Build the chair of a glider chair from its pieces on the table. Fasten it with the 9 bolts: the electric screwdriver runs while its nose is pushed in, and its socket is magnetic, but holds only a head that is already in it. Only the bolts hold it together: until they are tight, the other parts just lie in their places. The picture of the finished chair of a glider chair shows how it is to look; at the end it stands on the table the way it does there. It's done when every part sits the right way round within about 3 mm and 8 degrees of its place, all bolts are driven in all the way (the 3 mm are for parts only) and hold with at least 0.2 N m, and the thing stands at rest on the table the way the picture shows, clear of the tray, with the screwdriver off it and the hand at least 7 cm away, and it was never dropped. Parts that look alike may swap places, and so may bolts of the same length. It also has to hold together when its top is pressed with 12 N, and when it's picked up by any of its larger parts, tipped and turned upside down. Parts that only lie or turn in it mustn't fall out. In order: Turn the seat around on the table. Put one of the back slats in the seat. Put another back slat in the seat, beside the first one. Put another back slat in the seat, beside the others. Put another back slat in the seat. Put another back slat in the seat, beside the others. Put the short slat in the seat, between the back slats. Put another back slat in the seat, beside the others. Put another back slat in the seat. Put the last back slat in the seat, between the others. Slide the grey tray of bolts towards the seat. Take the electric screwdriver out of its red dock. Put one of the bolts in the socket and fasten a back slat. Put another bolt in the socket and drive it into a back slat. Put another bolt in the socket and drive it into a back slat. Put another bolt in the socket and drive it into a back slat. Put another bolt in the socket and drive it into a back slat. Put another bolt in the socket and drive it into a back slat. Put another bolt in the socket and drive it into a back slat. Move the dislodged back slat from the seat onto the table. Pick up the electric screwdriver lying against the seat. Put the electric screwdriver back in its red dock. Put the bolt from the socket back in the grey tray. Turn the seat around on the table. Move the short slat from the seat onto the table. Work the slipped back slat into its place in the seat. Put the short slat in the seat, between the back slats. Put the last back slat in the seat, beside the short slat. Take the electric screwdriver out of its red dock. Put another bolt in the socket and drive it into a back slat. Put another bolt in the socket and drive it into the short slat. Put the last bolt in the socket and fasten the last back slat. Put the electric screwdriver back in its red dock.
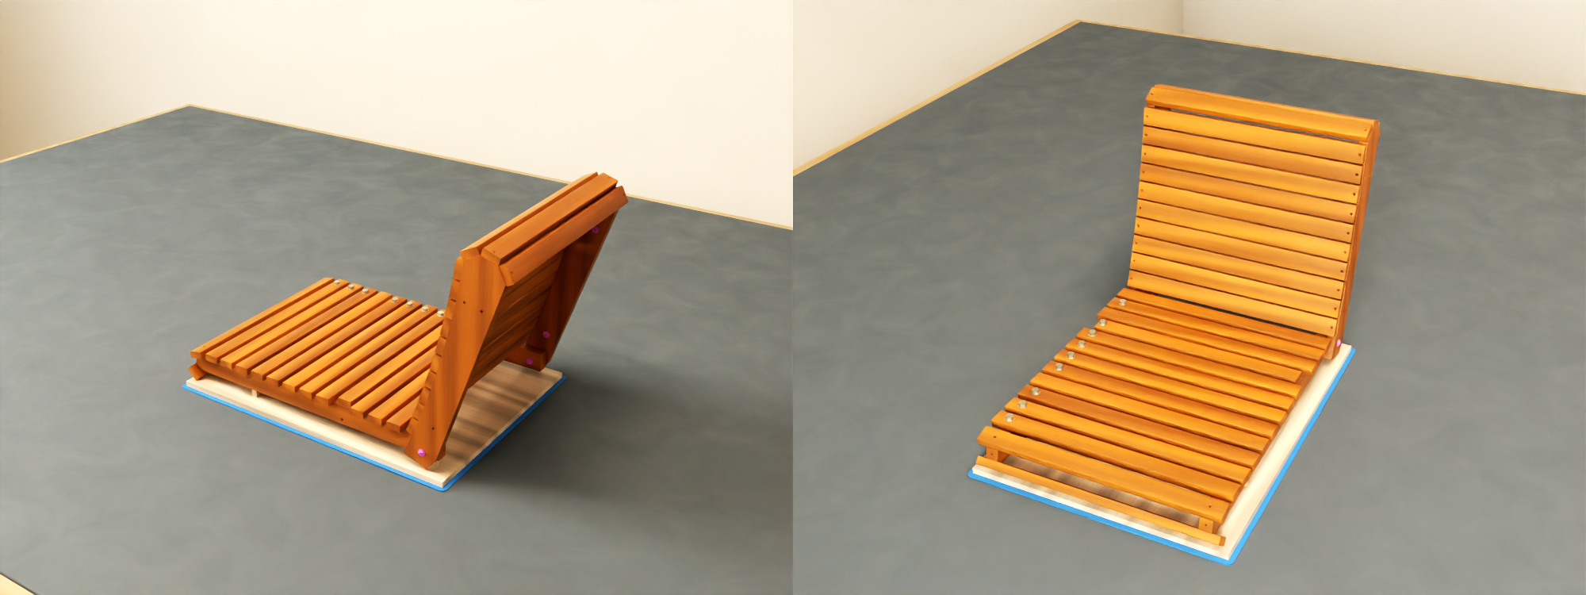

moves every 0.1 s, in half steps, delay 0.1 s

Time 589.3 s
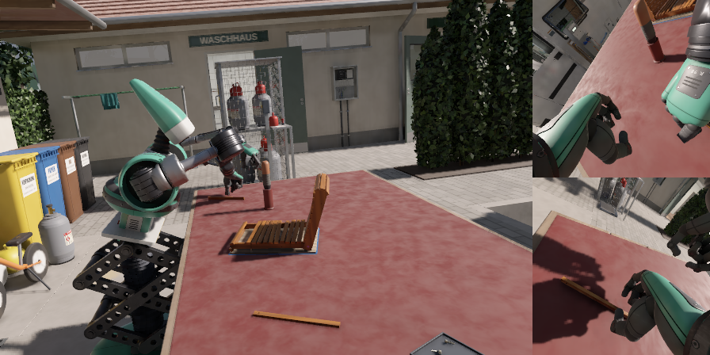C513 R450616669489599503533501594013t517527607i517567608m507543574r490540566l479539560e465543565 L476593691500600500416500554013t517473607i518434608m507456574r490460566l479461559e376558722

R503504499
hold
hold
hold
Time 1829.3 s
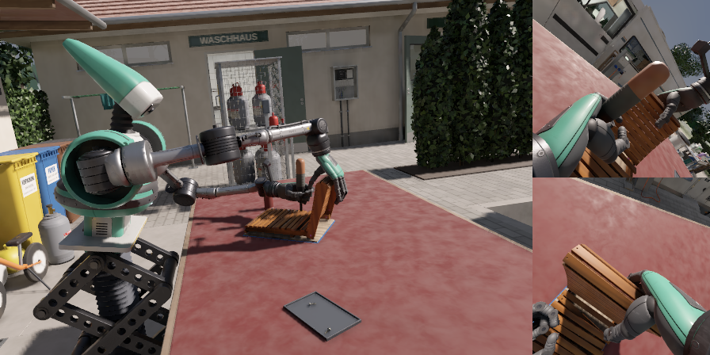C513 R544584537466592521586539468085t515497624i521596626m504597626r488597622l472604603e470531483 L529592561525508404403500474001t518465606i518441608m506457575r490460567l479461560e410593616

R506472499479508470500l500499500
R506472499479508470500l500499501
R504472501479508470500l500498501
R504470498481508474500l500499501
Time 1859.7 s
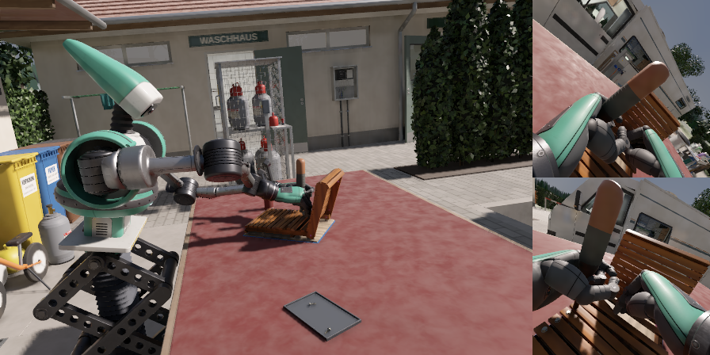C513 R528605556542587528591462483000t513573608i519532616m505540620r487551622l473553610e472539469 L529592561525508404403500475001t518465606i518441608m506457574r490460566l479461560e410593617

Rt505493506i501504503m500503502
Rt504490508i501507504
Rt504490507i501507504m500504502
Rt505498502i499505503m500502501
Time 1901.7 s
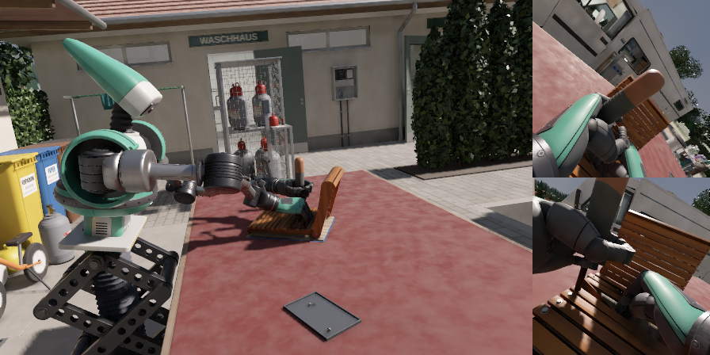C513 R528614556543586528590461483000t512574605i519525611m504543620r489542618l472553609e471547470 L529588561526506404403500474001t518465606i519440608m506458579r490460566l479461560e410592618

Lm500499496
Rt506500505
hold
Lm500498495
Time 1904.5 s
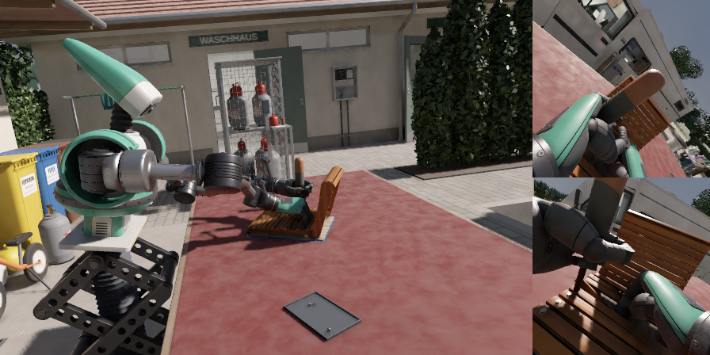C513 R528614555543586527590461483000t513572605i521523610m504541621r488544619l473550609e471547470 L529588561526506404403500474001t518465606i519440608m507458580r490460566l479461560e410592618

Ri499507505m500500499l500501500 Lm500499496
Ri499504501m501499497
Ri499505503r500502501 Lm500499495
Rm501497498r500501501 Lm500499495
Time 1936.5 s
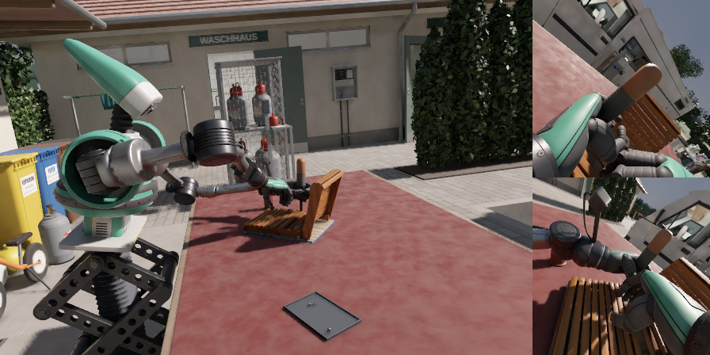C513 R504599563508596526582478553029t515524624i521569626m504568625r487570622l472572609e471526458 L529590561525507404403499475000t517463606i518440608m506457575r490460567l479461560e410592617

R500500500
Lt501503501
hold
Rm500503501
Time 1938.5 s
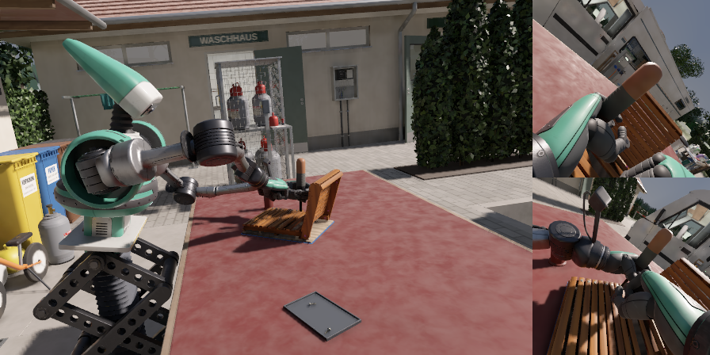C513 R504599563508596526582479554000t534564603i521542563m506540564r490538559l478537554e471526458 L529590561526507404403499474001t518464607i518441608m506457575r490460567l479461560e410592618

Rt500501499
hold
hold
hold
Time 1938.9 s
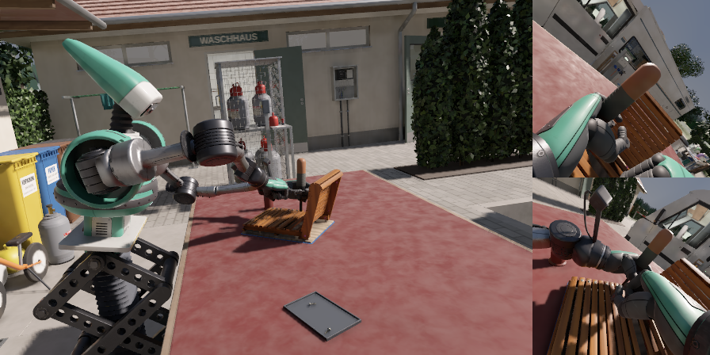C513 R504599563508596526582479554000t535565602i521542563m506540564r490538559l478537554e471526458 L529590561525508404403500475001t518464607i518440608m506457575r490460567l479461560e410592618

hold
hold
hold
hold
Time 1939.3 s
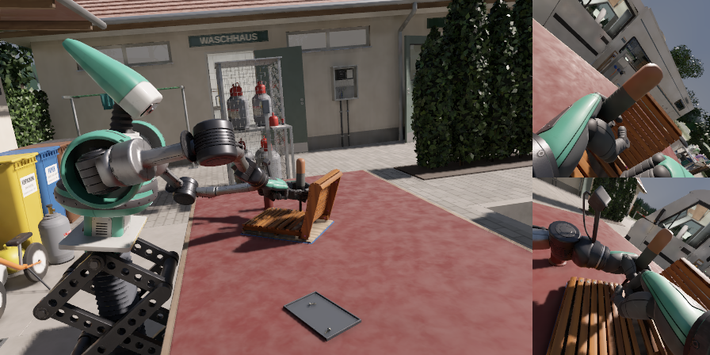C513 R504599563508596526582479554000t535565602i521542563m506540564r490538559l478537554e471526458 L529590561526507404403499474001t518464607i518441608m506457575r490460567l479461560e410593617

hold
hold
hold
hold
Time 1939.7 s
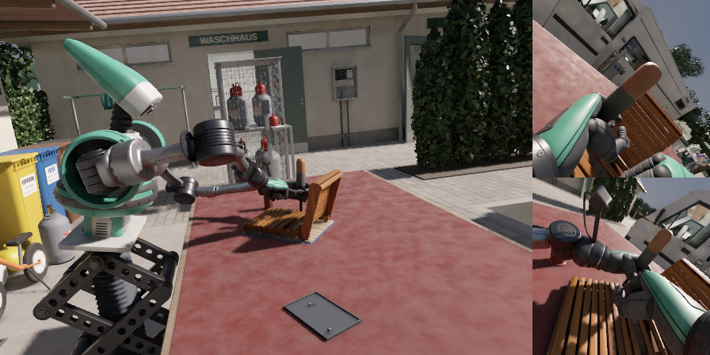C513 R504599563508596526582479554000t535565602i521542563m506540564r490538559l478537554e471526458 L529590561526507404403499474000t518464607i518441608m506457576r490460567l479461561e410592618

hold
hold
hold
hold
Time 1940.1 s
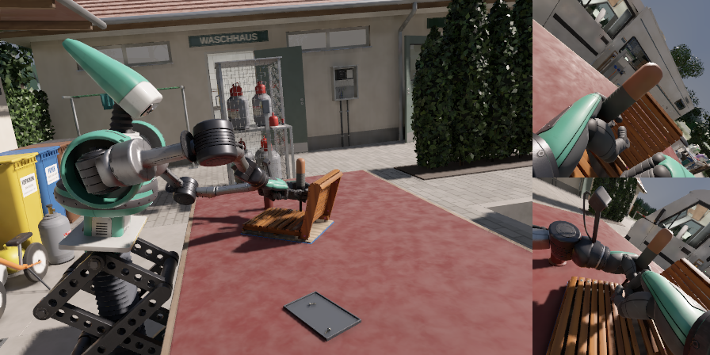C513 R504599563508596526582479554000t535565602i521542563m506540564r490538559l478537554e471526458 L529590561526507404403499474001t518464607i518441608m506457575r490460567l479461560e410592618

hold
hold
hold
hold
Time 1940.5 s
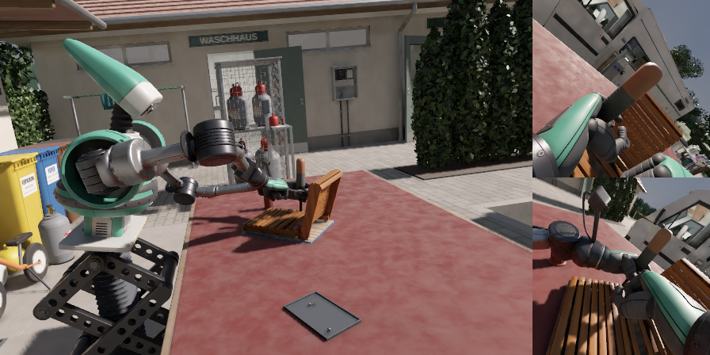C513 R504599563508596526582479554000t535565602i521542563m506540564r490538559l478537554e471526458 L529590561526507404403499474000t518464607i518441608m506457575r490460567l479461561e410593618

hold
hold
hold
hold
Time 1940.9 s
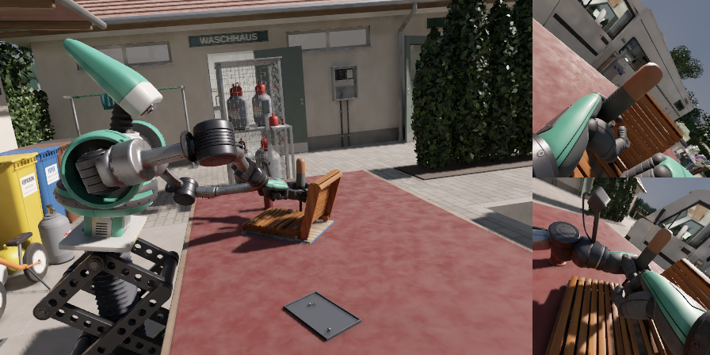C513 R504599563508596526582479554000t535565602i521542563m506540564r490538559l478537554e471526458 L529590561526506404403499474001t518464607i518441608m506457575r490460567l479461560e410593617

hold
hold
hold
hold
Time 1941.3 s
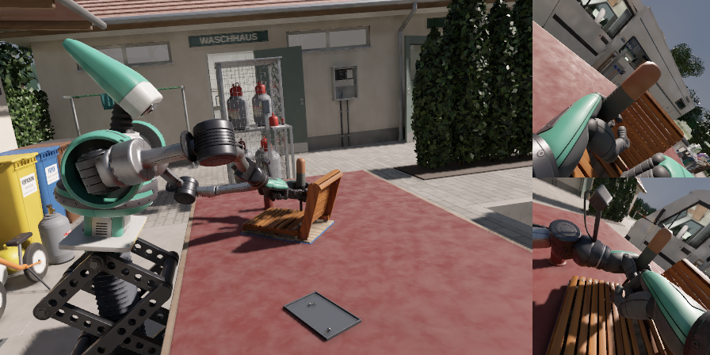C513 R504599563508596526582479554000t535565602i521542563m506540564r490538559l478537554e471526458 L529590561525508404403500474001t518464607i518441608m506457575r490460567l479461560e410592618

hold
hold
hold
hold
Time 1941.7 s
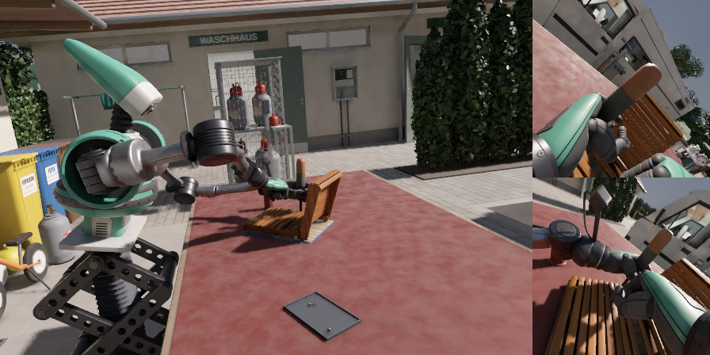C513 R504599563508596526582479554000t535565602i521542563m506540564r490538559l478537554e471526458 L529590561526507404403499474001t518464607i518441608m506457575r490460567l479461560e410593618

hold
hold
hold
hold
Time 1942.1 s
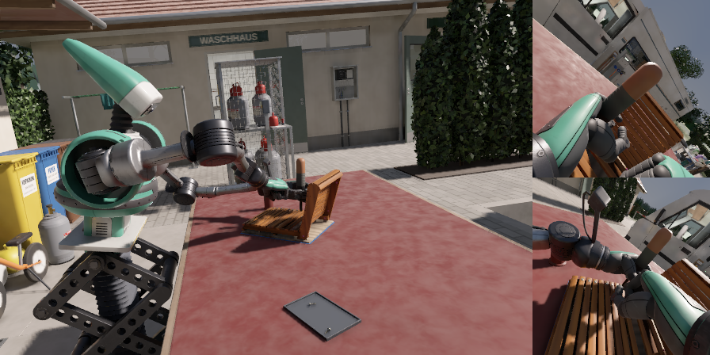C513 R504599563508596526582479554000t535565602i521542563m506540564r490538559l478537554e471526458 L529590561526506404403499474001t518464607i518441608m506457576r490460567l479461561e410593617

hold
hold
hold
hold
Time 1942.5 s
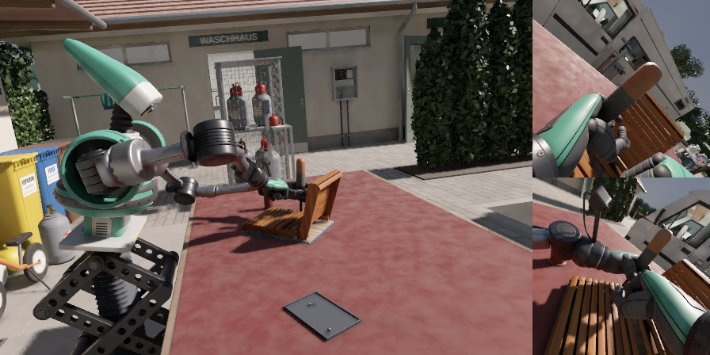C513 R504599563508596526582479554000t535565602i521542563m506540564r490538559l478537554e471526458 L529590561526507404403499474000t518464607i518441608m506457576r490460567l479461561e410592618

hold
hold
hold
hold
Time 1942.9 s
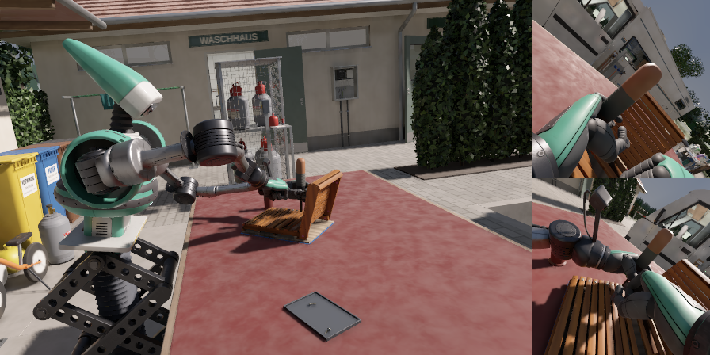C513 R504599563508596526582479554000t535565602i521542563m506540564r490538559l478537554e471526458 L529590561526507404403499474001t518464607i518441608m506457576r490460567l479461561e410592618

hold
hold
hold
hold
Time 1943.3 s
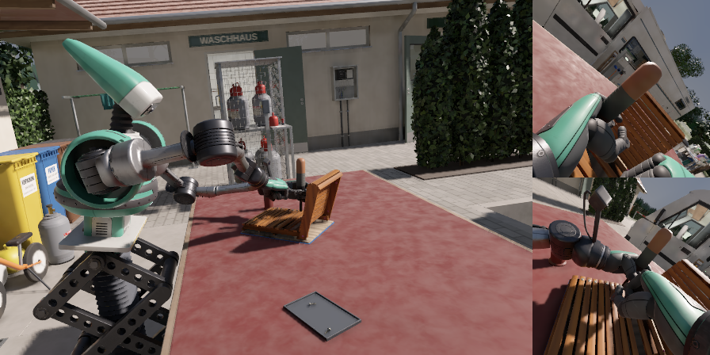C513 R504599563508596526582479554000t535565602i521542563m506540564r490538559l478537554e471526458 L529590561526508404403499474001t518464607i518441608m506456575r490460567l479461560e410592618

hold
hold
hold
hold
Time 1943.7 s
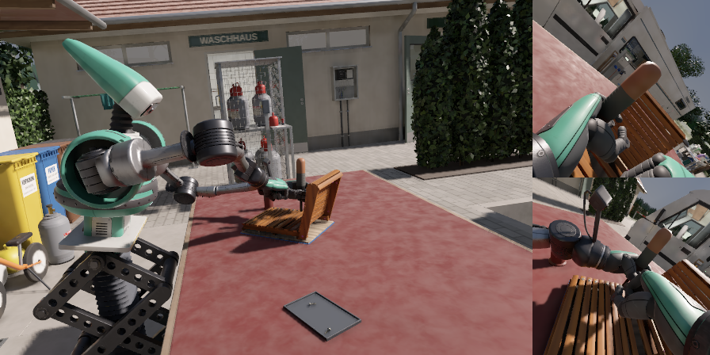C513 R504599563508596526582479554000t535565602i521542563m506540564r490538559l478537554e471526458 L529590561525507404403500474001t518464607i518441608m506457575r490460567l479461560e410592618

hold
hold
hold
hold
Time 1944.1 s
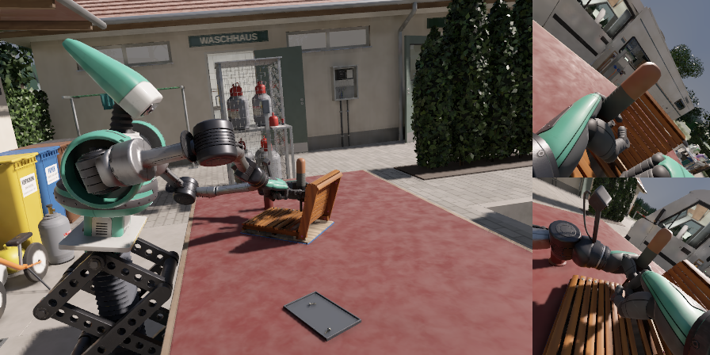C513 R504599563508596526582479554000t535565602i521542563m506540564r490538559l478537554e471526458 L529590561526507404403500474001t518464607i518441608m506457575r490460567l479461561e410593617

hold
hold
hold
hold
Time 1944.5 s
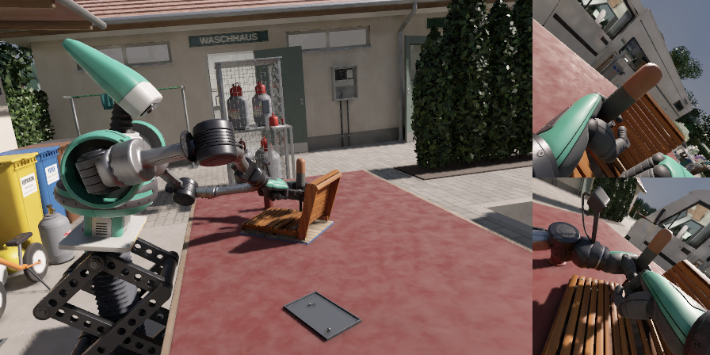C513 R504599563508596526582479554000t535565602i521542563m506540564r490538559l478537554e471526458 L529590561526505404403499474000t518464607i518441608m506457575r490460567l479461561e410593617

hold
hold
hold
hold
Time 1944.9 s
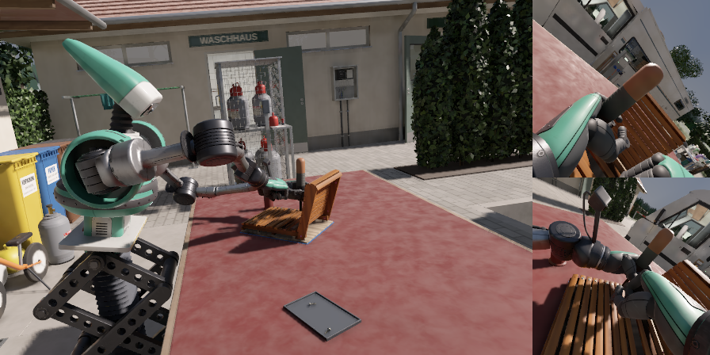C513 R504599563508596526582479554000t535565602i521542563m506540564r490538559l478537554e471526458 L529590561526507404403499474001t518464607i518441608m506457576r490460567l479461561e410593617

L500500500
hold
hold
hold
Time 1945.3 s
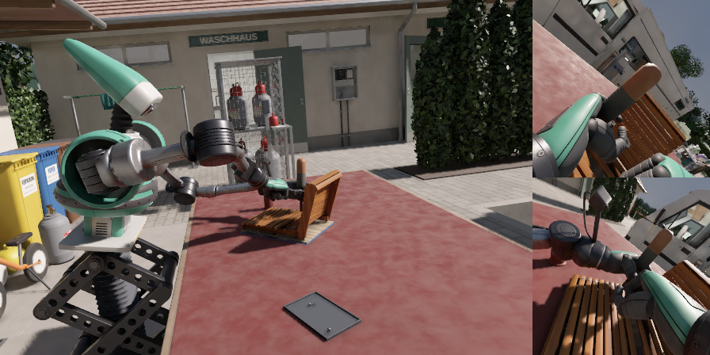C513 R504599563508596526582479554000t535565602i521542563m506540564r490538559l478537554e471526458 L529590561526507404403499474001t518464607i518441608m506457576r490460567l479461561e410592618

hold
hold
hold
hold
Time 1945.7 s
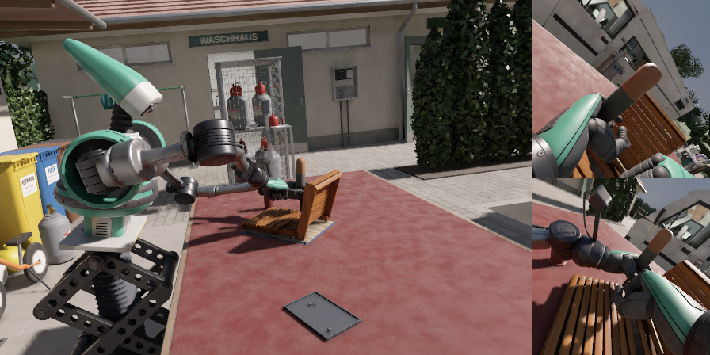C513 R504599563508596526582479554000t535565602i521542563m506540564r490538559l478537554e471526458 L529590561526507404403499474000t518464607i518441608m506457575r490460567l479461561e410593617

hold
hold
hold
hold
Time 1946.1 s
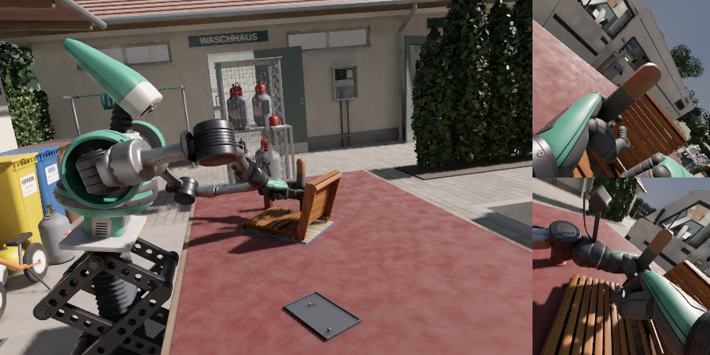C513 R504599563508596526582479554000t535565602i521542563m506540564r490538559l478537554e471526458 L529590561526506404403500474000t518464607i518441608m506457576r490460568l479461561e410593617

hold
hold
hold
hold
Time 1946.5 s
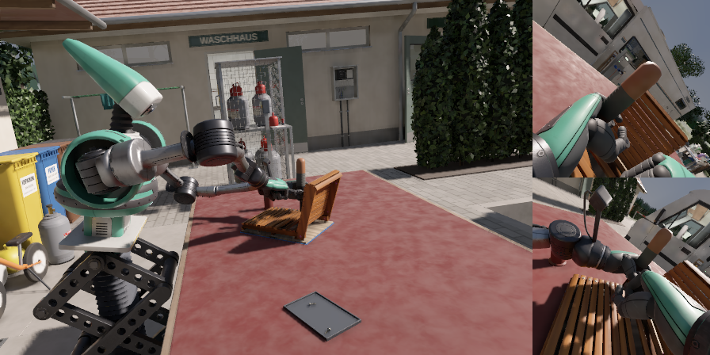C513 R504599563508596526582479554000t535565602i521542563m506540564r490538559l478537554e471526458 L529590561526508404403499474001t518464607i518441608m506457575r490460567l479461560e410592618

hold
hold
hold
hold
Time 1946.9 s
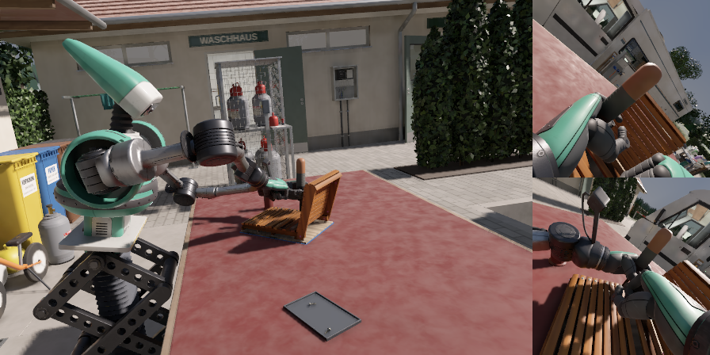C513 R504599563508596526582479554000t535565602i521542563m506540564r490538559l478537554e471526458 L529590561526505404403499474001t518464607i518441608m506457576r490460567l479461561e410593617

hold
hold
hold
hold
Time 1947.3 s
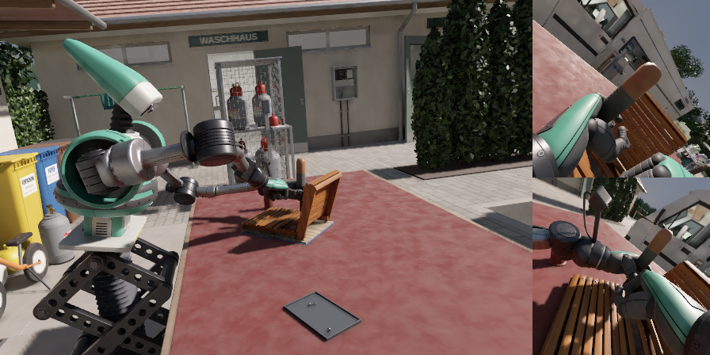C513 R504599563508596526582479554000t535565602i521542563m506540564r490538559l478537554e471526458 L529590561526507404403499474001t518464607i518441608m506457575r490460567l479461560e410593617

hold
hold
hold
hold
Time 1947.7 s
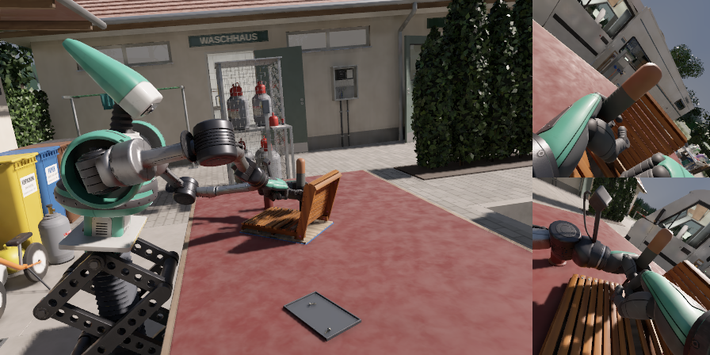C513 R504599563508596526582479554000t535565602i521542563m506540564r490538559l478537554e471526458 L529590561526507404403499474001t518464607i518441608m506457576r490460567l479461561e410593617

hold
hold
hold
hold
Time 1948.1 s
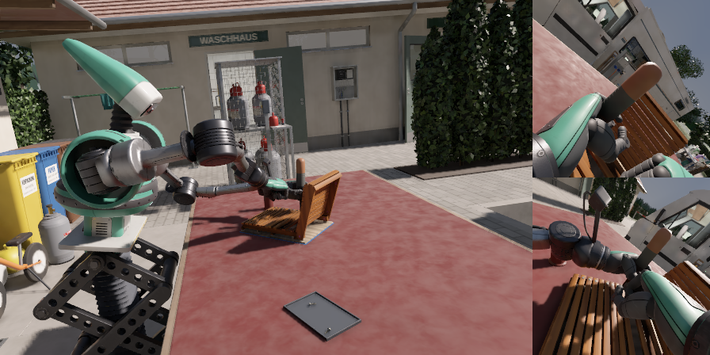C513 R504599563508596526582479554000t535565602i521542563m506540564r490538559l478537554e471526458 L529590561526507404403499474001t518464607i518441608m506457575r490460567l479461560e410592618

hold
hold
hold
hold
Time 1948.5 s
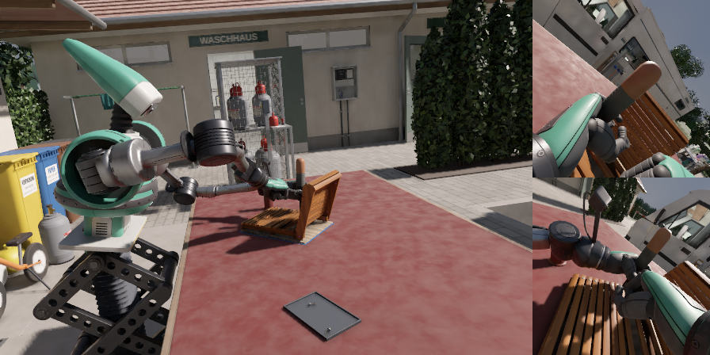C513 R504599563508596526582479554000t535565602i521542563m506540564r490538559l478537554e471526458 L529590561526507404403499474000t518464607i518441608m506457576r490460567l479461561e410592618

hold
hold
hold
hold
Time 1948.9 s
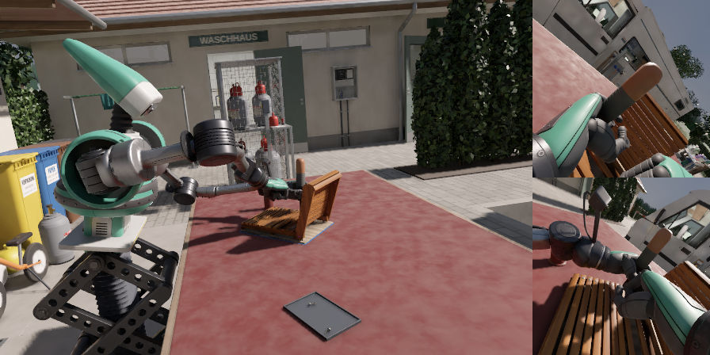C513 R504599563508596526582479554000t535565602i521542563m506540564r490538559l478537554e471526458 L529590561526506404403499474000t518464607i518441608m506457575r490460567l479461561e410593617

hold
hold
hold
hold
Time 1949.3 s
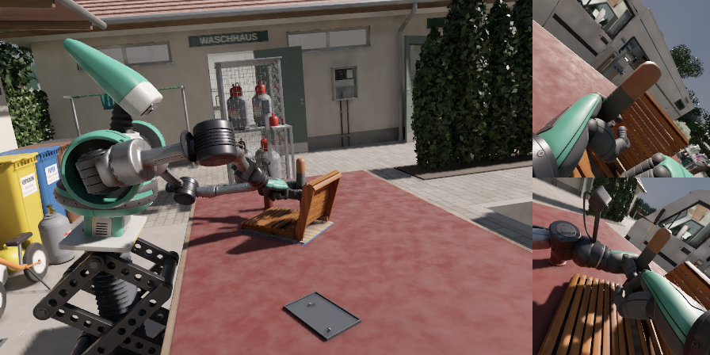C513 R504599563508596526582479554000t535565602i521542563m506540564r490538559l478537554e471526458 L529590561526507404403499474000t518464607i518441608m506457575r490460567l479461560e410593617

hold
hold
Lm500500498
Lm500500499
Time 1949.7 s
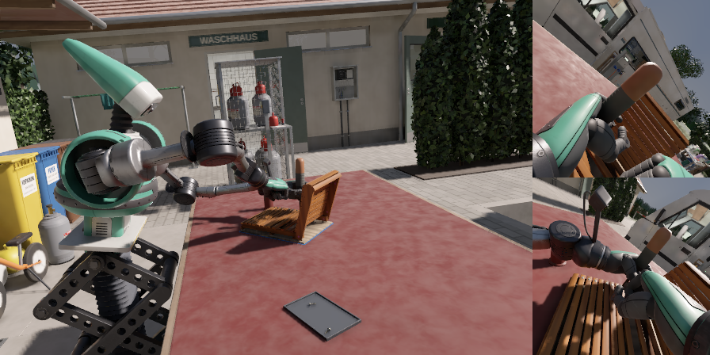C513 R504599563508596526582479554000t535565602i521542563m506540564r490538559l478537554e471526458 L529590561526507404403499474001t518464607i518441608m506457575r490460567l479461560e410593617

hold
hold
hold
hold
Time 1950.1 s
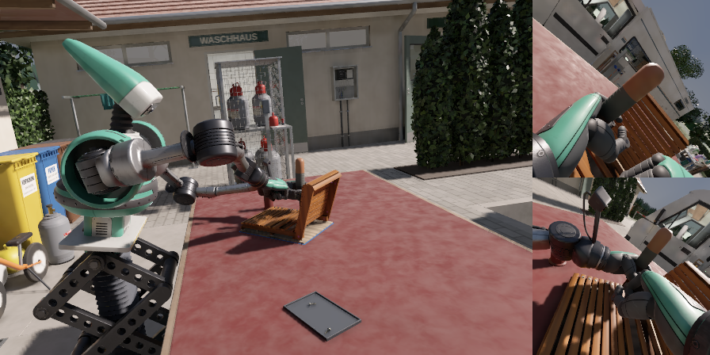C513 R504599563508596526582479554000t535565602i521542563m506540564r490538559l478537554e471526458 L529590561526507404403499474000t518464607i518441608m506457576r490460567l479461561e410593618

hold
hold
hold
hold
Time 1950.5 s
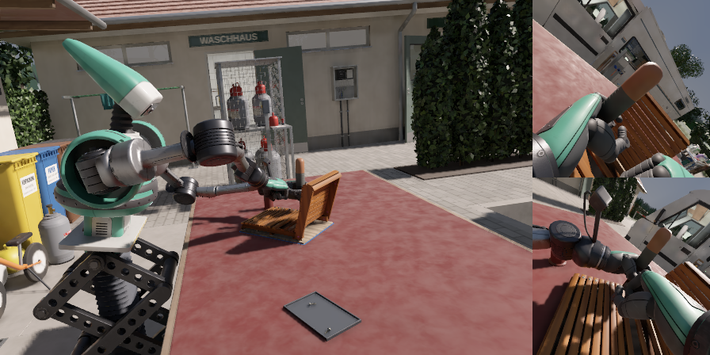C513 R504599563508596526582479554000t535565602i521542563m506540564r490538559l478537554e471526458 L529590561525507404403499474000t518464607i518441608m506457575r490460567l479461560e410592618

hold
hold
hold
hold
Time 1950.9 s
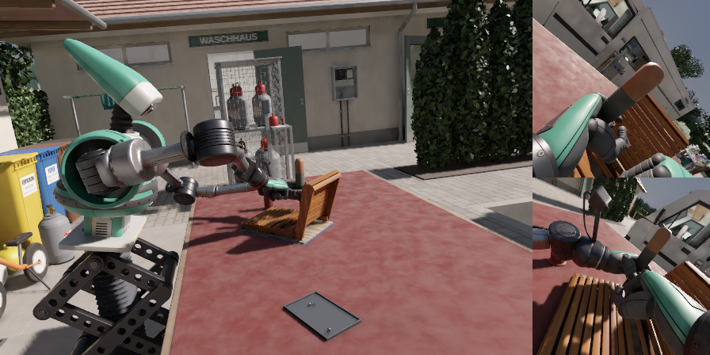C513 R504599563508596526582479554000t535565602i521542563m506540564r490538559l478537554e471526458 L529590561526506404403499474000t518464607i518441608m506457575r490460567l479461560e410593617

hold
hold
hold
R498502503500502500500
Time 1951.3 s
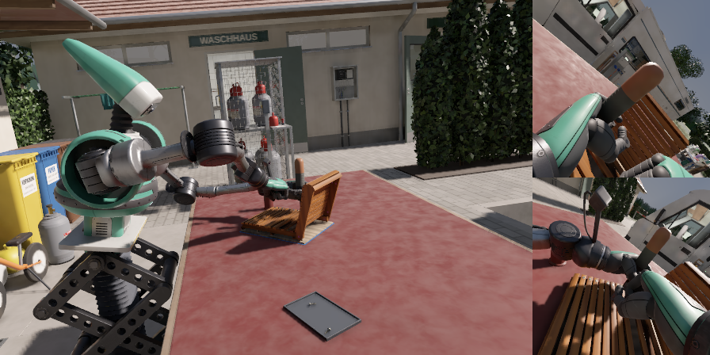C513 R504599563508596526582479554000t535565602i521542563m506540564r490538559l478537554e471526458 L529590561525507404403499474000t518464607i518441608m506457576r490460567l479462561e410592618

R498508511499506502500
R496514517499508502500
R497516519498510503500
R497516519498510503500
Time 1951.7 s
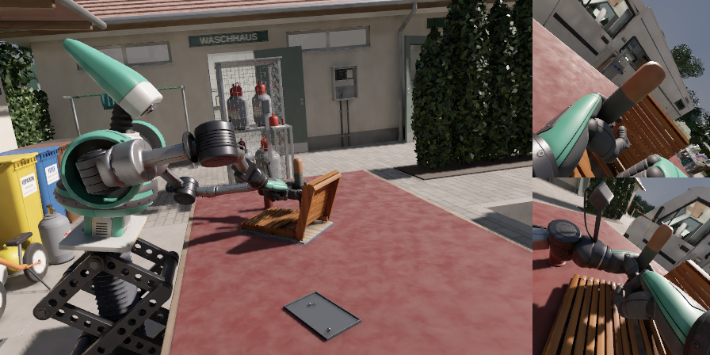C513 R504601565508596526584480551000t535565602i521542563m506540564r490538559l478537554e471528461 L529590561525507404403499474000t518464607i518441608m506457576r490460567l479461560e410592618

R498516518498512503500
R499518516499510502500
R499518509 Lm500499498
R501520503
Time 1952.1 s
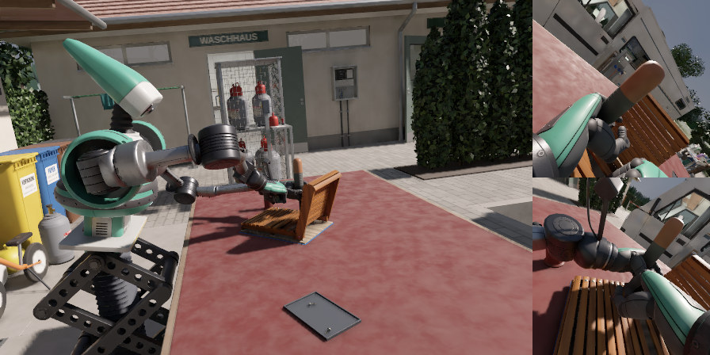C513 R503604569507597524588482545000t535565602i521542563m506540564r490538559l478537554e472531467 L529590561526508404403499474000t518464607i518441608m506457576r490460567l479461560e410592618

R500520500
R500520500
R498516499
R498512499
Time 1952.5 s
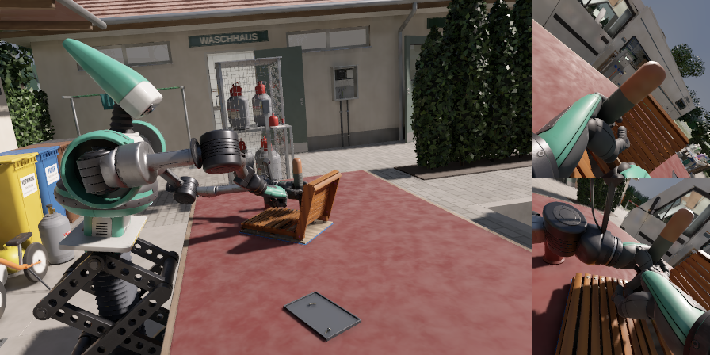C513 R503609569507597524588482545000t535565602i521542563m506540564r490538559l478537554e472534468 L529590561526508404403499474001t518464607i518441608m506457575r490461567l479461560e410592618

R500510500e499502504
R500510500
hold
hold
